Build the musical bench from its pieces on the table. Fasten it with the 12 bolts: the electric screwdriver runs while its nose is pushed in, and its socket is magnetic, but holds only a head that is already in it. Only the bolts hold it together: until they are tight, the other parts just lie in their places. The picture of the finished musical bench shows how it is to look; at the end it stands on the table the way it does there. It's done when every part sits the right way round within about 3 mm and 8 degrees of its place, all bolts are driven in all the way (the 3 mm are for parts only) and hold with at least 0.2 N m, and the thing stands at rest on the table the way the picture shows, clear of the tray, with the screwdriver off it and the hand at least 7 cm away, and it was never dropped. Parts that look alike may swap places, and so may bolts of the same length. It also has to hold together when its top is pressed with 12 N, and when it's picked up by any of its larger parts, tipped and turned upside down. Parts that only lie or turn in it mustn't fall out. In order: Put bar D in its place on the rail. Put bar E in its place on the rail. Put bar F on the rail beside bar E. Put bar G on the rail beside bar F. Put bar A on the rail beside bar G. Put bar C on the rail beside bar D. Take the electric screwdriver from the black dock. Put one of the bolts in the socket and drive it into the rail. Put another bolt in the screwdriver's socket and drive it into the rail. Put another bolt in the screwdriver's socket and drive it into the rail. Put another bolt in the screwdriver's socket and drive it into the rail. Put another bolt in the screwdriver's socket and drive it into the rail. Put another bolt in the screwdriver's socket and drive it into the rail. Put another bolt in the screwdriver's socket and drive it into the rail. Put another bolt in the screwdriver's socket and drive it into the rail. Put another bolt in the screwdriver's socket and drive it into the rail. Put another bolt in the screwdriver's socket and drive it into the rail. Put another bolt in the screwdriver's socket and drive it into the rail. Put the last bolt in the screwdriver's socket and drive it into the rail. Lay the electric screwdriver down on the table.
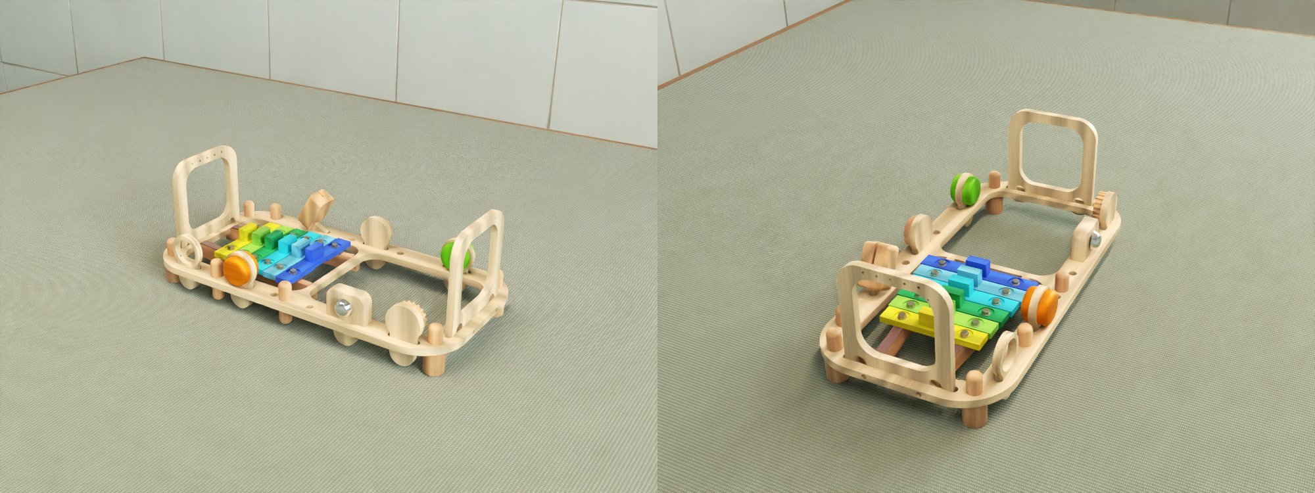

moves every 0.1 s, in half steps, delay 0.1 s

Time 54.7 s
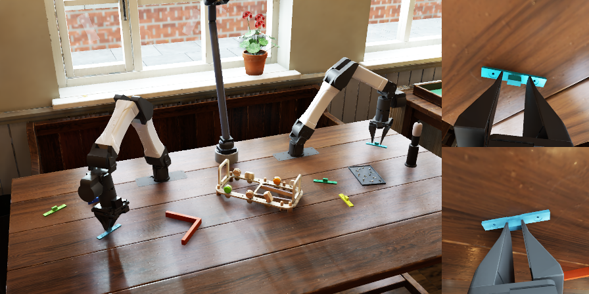C526 R406729579517597485563501578017 L671728730491600502415492552034

R502504501502500499500
hold
R499504502
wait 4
L501502502500500500482
hold
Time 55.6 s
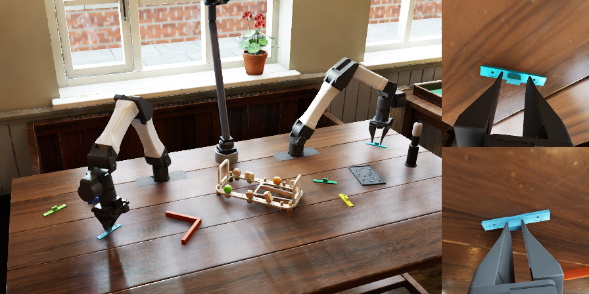C526 R406729579517597485563501578017 L671728730491600502415492552018

hold
L499502502501500502497
hold
hold
L501500504500500500500
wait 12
L500496500
L501484496499502498500
L503470489501510496500
